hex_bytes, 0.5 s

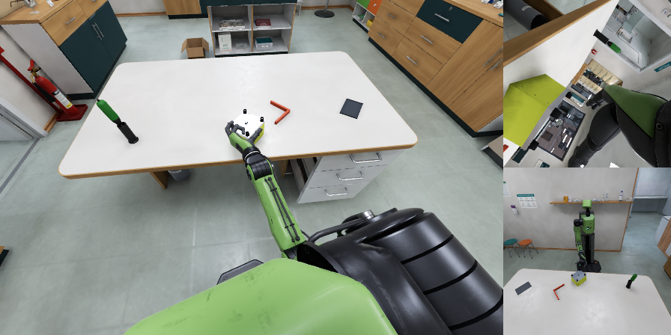R -25 513 537, 26 0 97, -97 0 26, 96, tips 15 -12 123, 23 102 125, 6 103 125, -10 40 66. Base. Head -22 56. Camera 1435, 0 83 56, 100 0 0

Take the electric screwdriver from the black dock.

8148418327FC8628212857FF88E8177FA756816800767802800800800800800800800800
